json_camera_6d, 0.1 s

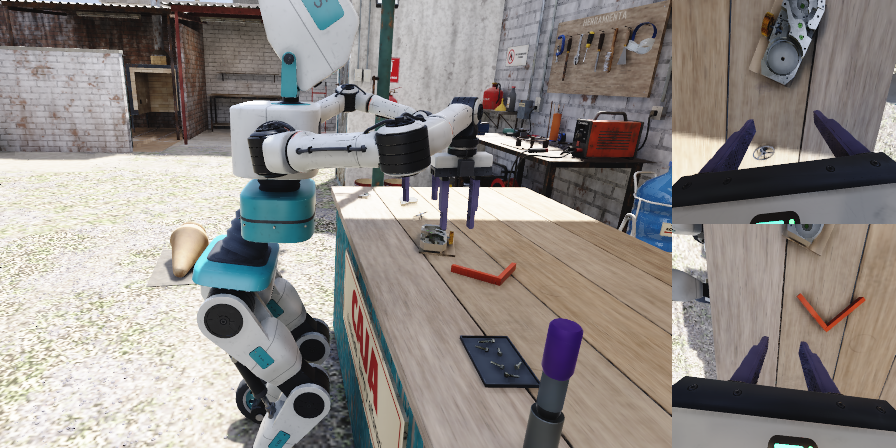R 287 -2 1043, 2 95 32, 100 -3 3, 53. L 290 -92 1505, 0 98 18, -94 7 -34, 101. Base. Camera 479, 3 -95 -31
{"right": {"position": [0.287, -0.002, 1.043], "rotation": [-0.038, -0.318, 0.947, 0.999, -0.030, 0.030], "gripper": 0.053}, "left": {"position": [0.290, -0.092, 1.505], "rotation": [0.350, 0.171, -0.921, -0.937, 0.066, -0.344], "gripper": 0.101}, "base": [0.000, 0.000, 0.000]}

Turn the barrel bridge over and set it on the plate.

{"right": {"position": [0.287, -0.002, 1.043], "rotation": [-0.038, -0.317, 0.948, 0.999, -0.030, 0.030], "gripper": 0.053}, "left": {"position": [0.294, -0.108, 1.554], "rotation": [0.529, 0.163, -0.833, -0.848, 0.132, -0.513], "gripper": 0.101}, "base": [0.000, 0.000, 0.000]}
